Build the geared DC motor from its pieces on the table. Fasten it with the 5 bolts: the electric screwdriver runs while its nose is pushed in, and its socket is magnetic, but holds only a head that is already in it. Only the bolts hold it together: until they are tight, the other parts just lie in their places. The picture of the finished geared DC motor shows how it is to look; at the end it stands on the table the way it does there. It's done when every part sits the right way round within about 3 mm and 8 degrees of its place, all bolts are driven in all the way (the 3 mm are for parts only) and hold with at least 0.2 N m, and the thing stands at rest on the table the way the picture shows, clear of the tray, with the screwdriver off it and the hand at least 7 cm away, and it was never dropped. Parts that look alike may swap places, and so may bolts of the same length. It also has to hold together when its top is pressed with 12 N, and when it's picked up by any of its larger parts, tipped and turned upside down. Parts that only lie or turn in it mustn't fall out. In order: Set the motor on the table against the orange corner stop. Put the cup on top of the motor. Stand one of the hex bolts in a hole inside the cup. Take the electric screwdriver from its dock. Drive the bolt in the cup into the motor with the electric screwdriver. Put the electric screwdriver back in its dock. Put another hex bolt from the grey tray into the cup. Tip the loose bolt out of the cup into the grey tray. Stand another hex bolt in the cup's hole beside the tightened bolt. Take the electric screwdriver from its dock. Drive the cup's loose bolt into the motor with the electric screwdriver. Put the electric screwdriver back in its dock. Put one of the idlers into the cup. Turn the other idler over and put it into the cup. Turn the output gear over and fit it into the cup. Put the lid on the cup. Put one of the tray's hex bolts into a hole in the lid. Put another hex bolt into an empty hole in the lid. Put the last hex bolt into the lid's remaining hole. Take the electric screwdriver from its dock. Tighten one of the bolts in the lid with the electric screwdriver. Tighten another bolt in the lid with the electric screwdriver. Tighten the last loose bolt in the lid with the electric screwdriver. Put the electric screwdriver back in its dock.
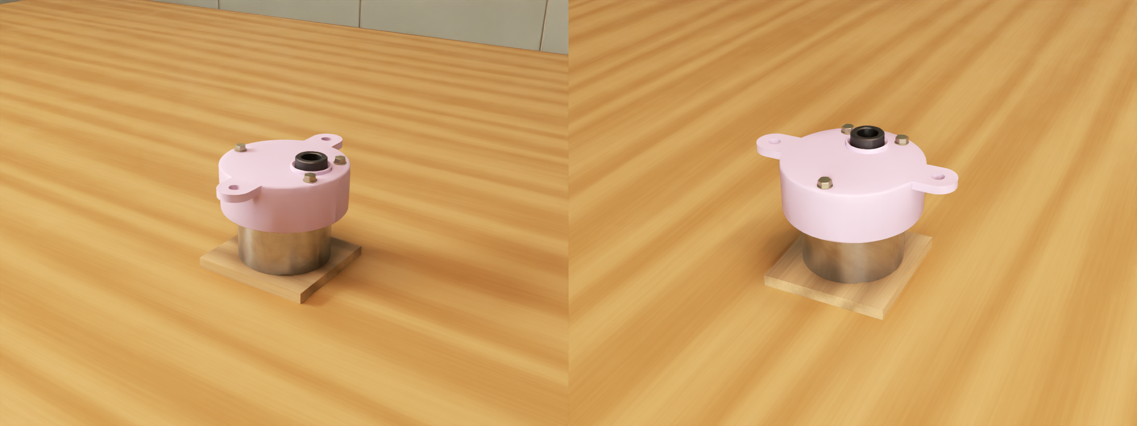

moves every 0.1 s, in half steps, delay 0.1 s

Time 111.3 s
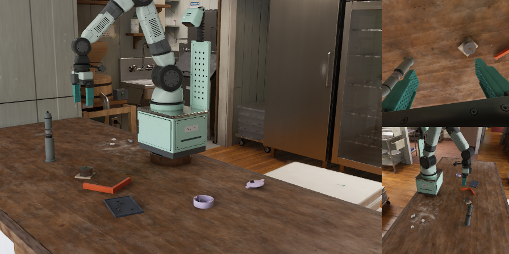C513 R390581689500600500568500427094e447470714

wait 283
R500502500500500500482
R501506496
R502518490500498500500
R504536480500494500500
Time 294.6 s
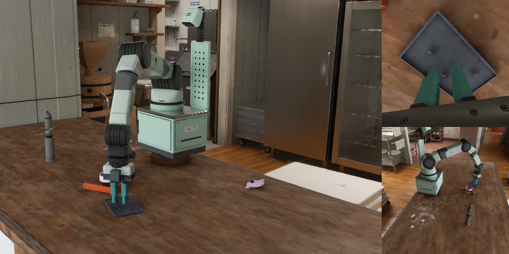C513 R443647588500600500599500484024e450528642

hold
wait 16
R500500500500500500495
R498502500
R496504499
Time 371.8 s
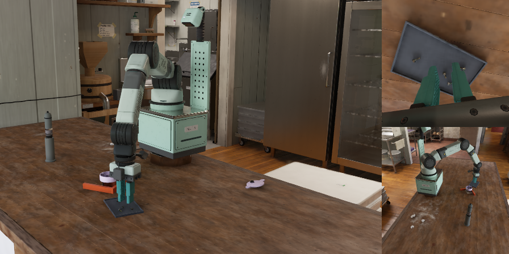C513 R448646586500600500590500456024e458527640

hold
hold
R500500500
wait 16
R500500500500500500495
R498502500
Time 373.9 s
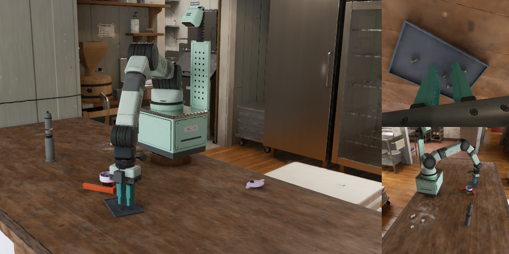C513 R448648586500600500591500458024e458529640

R498504502
R495506503500500500494
R495504505
R497504504
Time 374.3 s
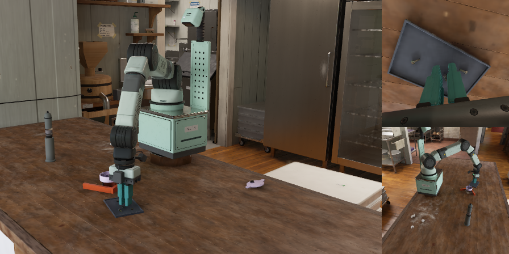C513 R447648586500600500591500458013e457529640

R500504502
R500506500
R500506500
R500506498
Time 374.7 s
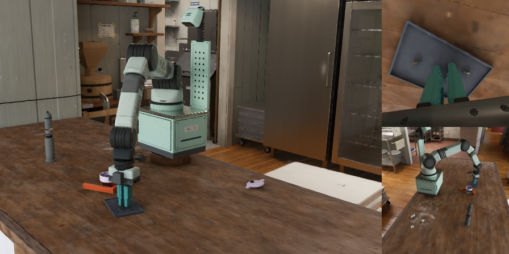C513 R447649587500600500591500458013e457530640

R500506498
R500506500
R500506500
hold
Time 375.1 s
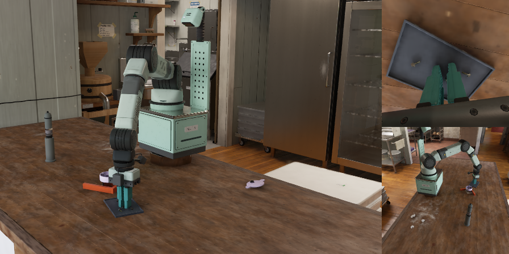C513 R447651586500600500591500458013e457531639

R500500500
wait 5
R500500500500500500496
hold
hold
R500500500500498500497
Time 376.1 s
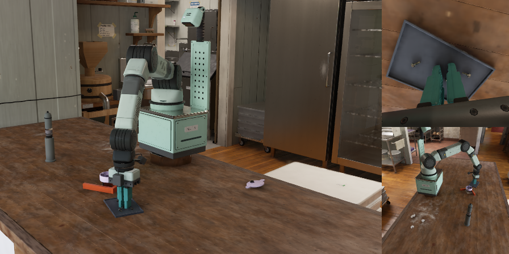C513 R447651586500600500591500458007e457531639

hold
hold
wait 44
R500498500
R500494500
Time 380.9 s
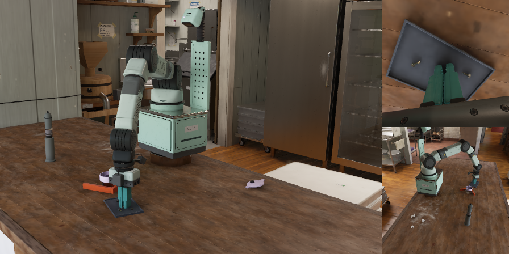C513 R447651586500600500591500459006e457531639

R500488502502498500500
R499480506509486496500
R498472512518474493500
R492466519528462491500
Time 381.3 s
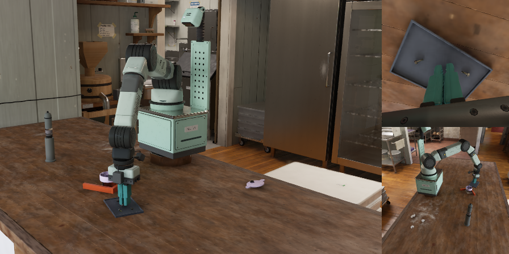C513 R447648587501600503593500463006e456530640

R490464529534456493500
R485466536536452495500
R482468537535452499500
R478470538536452501500
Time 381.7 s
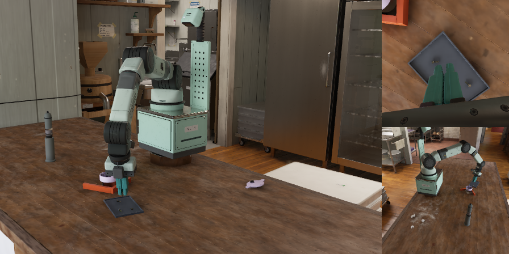C513 R444640593501596528600500497006e454532640

R476472538538452506500
R474474538537450510500
R472474537536450512500
R470476537534452515500
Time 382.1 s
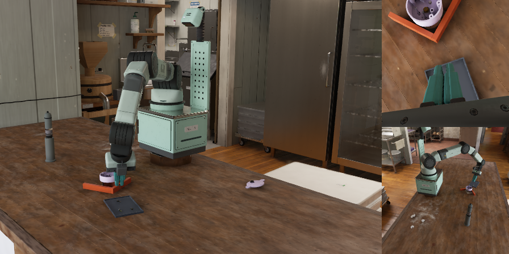C513 R440635600486587547596501528006e458536638

R470476535531452517500
R470476535531450521500
R469478532530452524500
R469480532527452526500
